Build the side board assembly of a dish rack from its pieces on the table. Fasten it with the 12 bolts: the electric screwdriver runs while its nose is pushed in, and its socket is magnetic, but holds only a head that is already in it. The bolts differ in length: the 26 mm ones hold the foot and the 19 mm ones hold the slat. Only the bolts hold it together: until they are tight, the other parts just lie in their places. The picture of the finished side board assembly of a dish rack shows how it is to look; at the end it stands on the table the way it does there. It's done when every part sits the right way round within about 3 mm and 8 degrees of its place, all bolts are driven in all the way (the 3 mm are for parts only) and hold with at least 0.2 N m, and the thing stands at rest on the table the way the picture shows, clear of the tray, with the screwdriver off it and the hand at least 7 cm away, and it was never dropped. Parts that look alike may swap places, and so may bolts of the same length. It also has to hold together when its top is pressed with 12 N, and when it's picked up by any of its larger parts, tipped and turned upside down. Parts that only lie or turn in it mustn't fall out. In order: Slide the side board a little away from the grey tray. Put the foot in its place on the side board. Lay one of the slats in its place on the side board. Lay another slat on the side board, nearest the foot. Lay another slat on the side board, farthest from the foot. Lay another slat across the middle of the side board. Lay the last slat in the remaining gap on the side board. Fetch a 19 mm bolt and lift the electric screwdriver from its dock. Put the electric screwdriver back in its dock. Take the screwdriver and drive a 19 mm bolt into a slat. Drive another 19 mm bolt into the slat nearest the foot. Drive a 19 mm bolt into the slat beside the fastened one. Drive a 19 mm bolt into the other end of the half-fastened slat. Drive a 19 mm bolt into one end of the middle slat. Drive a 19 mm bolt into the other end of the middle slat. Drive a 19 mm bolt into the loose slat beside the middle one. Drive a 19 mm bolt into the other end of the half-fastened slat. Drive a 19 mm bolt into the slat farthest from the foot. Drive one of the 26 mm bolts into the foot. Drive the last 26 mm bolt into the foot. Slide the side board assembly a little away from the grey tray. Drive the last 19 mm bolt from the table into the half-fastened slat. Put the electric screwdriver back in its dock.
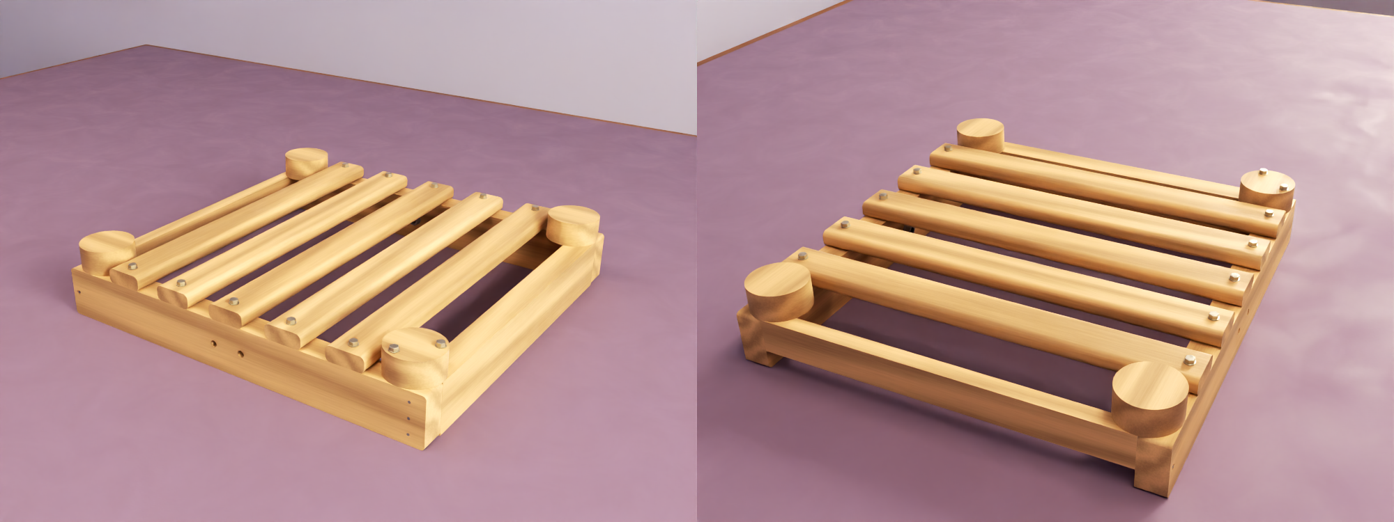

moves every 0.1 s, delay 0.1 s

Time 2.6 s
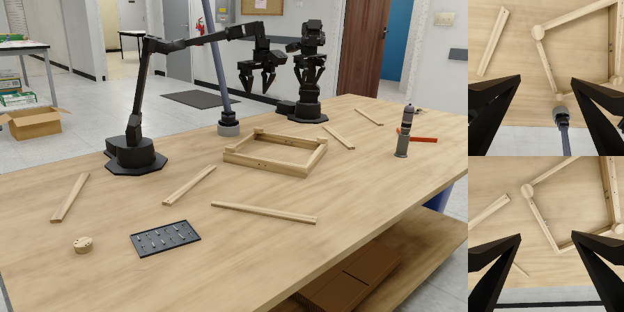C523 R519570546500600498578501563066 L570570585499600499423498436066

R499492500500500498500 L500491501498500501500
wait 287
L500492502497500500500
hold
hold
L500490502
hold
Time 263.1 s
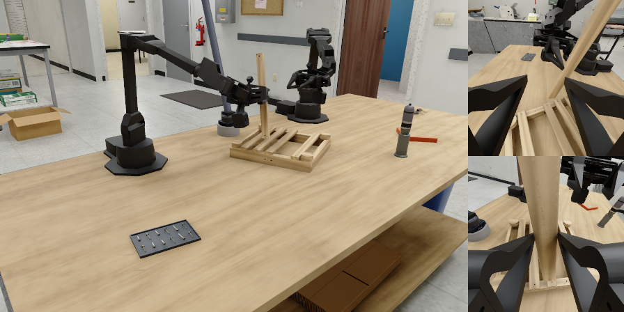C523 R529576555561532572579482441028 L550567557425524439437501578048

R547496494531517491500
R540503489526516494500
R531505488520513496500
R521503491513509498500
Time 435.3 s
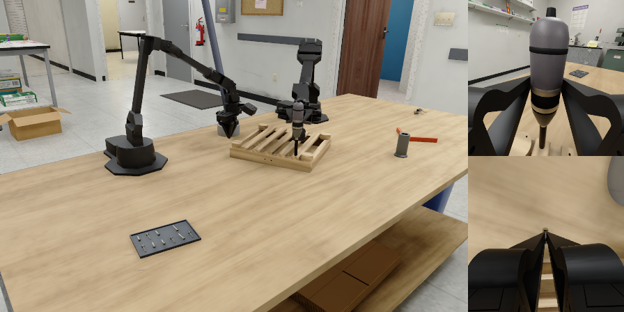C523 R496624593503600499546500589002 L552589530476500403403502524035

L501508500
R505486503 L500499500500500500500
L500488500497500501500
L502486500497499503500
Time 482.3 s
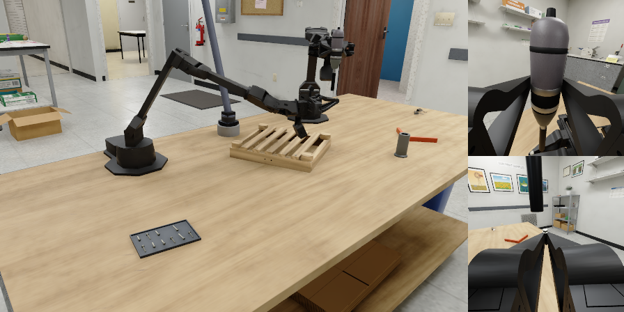C523 R587571540597493523523496403002 L580530538492496400400500508035

R495472510495466494500 L511463515494499500500
R491487508492467501500 L513479513494498500500
R489501503490470508500 L510491511494498500500
R489510497488475512500 L507500508495499500500
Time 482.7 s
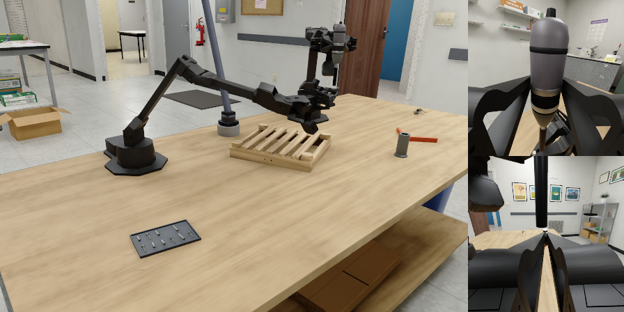C523 R585567543583494556555493417002 L583531538493497400400500507035

R491513492489481512500 L504501506495500500500
R493510491490488509500 L502499504496500499500
R495504493493493505500 L502496503
hold
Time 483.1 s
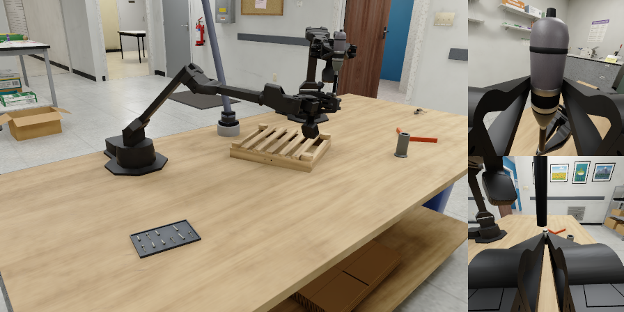C523 R583574541572511569569494428002 L583535538493496400400500507035

hold
hold
hold
hold
hold
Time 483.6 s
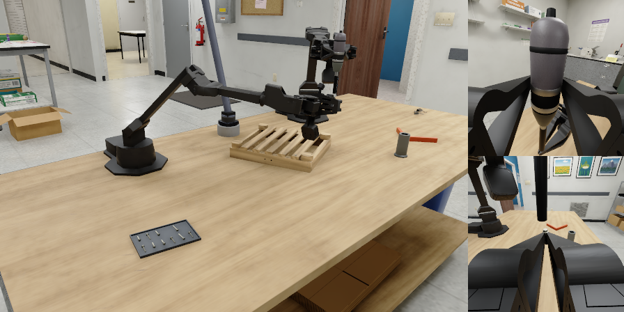C523 R583574540571513569570494429002 L583536538493496400400500507035

hold
hold
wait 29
R499486500 L502490502498500500500
R498482500500500497500 L504494500499499500500
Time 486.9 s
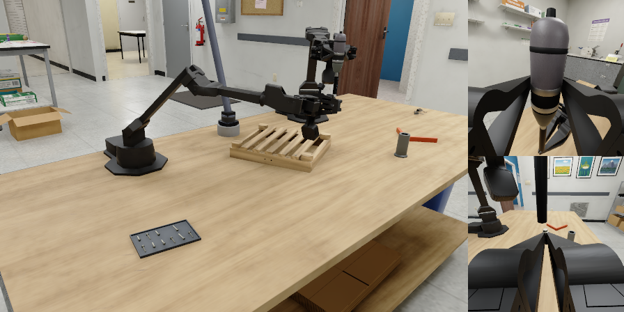C523 R583574540571513569570494429002 L583536538493496400400500507035

R497480500500500496500 L504499498500499500500
L504502497501499500500
L503499498499499499500
L503495499498499498500
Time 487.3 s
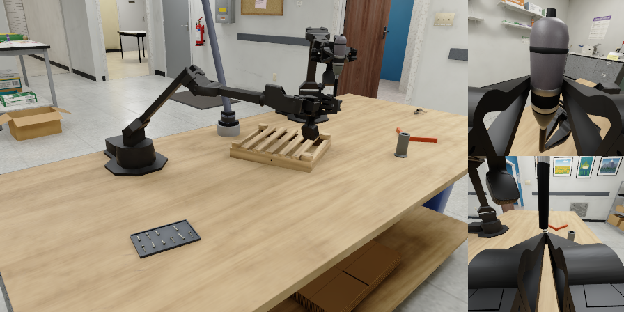C523 R583575540571513569570494429002 L583538537493498400400500507035

L503494499498499499500
L503494499498500502500
L502494499498500502500
L502494499498500499500
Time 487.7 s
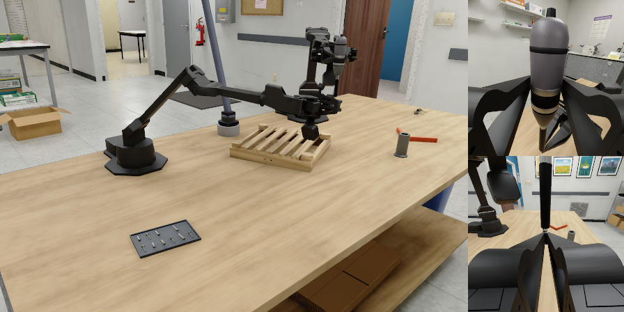C523 R583575540571513569570494429002 L584538537494498400400500506035

L501494499498500498500
L501493499498500501500
R496471501500500495500 L501494499
R495459502500500493500 L502495499498500501500
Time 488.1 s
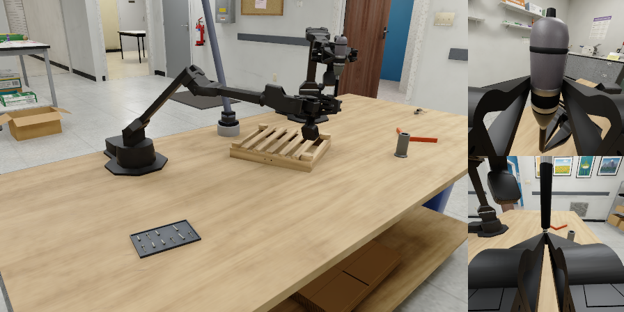C523 R583575540571513569570494429002 L584538537493498400400500507035

R494453503500500492500 L502496499498500499500
hold
hold
L502496500
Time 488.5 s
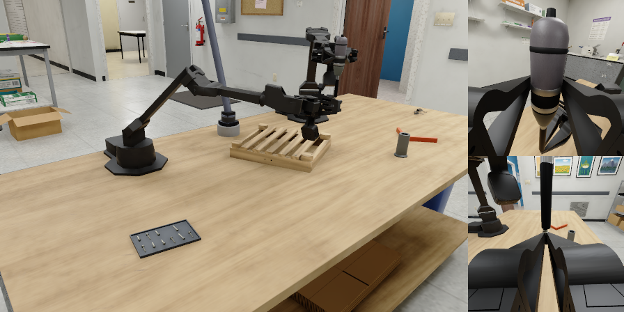C523 R583575540571513569570494429002 L584538537493497400400500507035

hold
hold
hold
R494453503
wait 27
L502490502500499500500
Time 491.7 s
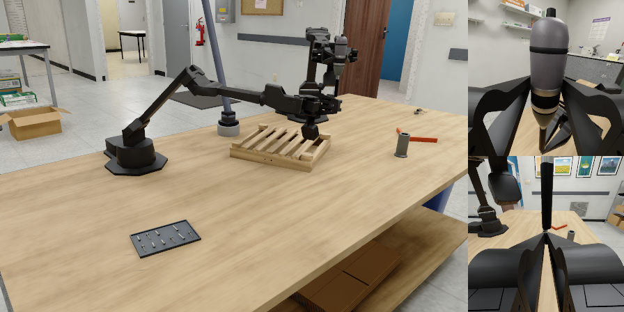C523 R583574540571513569570494429002 L584538537493497400400500507035

L501480504500500501500
L501476505
hold
L501476506
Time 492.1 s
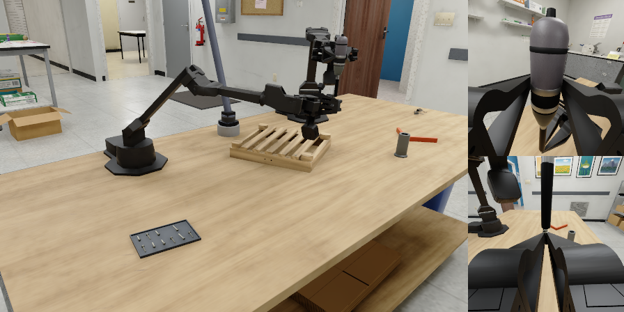C523 R583574540571513569570494429002 L584538537493500400400500507035

hold
hold
hold
hold
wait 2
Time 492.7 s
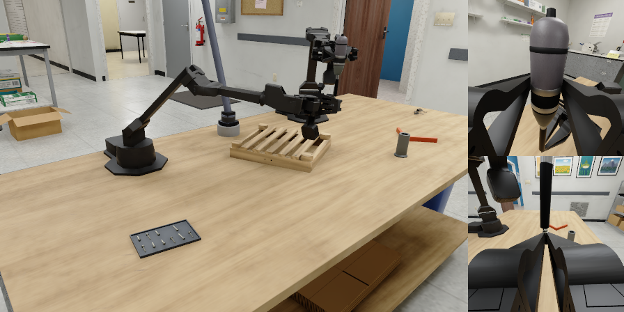C523 R583574540571513569570494429002 L584538537493501400400500507035

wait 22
R494458502 L501481505497500501500
R495464502499500493500 L501487502498500501500
R496467502499500494500 L501492500
R496468502 L500495499499500502500
